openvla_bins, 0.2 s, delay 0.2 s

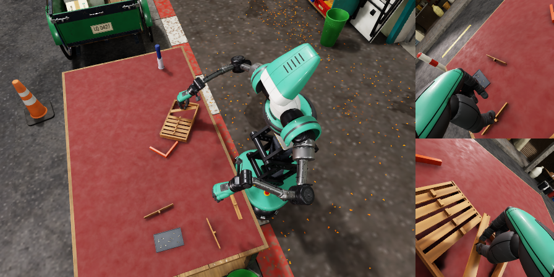R -161 -204 1933, -4 58 82, -99 8 -11, 0, tips 15 37 125, 16 55 126, 7 44 65, -10 42 57, -22 41 52. L 61 272 1409, 1 56 83, 100 -5 1, 14, tips 15 -26 124, 15 -67 126, 6 -43 75, -10 -40 66, -21 -39 59. Base. Camera 1579, -2 -56 -83

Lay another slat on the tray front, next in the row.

124 130 128 127 143 150 0 128 128 128 128 128 128 128 128 128 128 128 128 128 128 128 128 128 128 128 128 128 38 128 128 128 128 128 128 128 128 128 128 128 128 128 128 128 128 128 128
